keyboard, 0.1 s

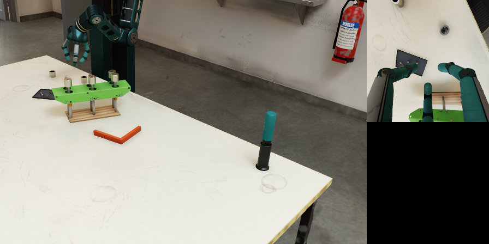R -464 664 1836, -16 99 -5, 94 14 -31, 50, tips 0 -33 153, 29 17 153, -29 17 152. Base. Camera 1572, 2 46 89, 100 -5 0

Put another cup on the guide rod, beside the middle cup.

> a16 f8 w16 k1 e5 j1
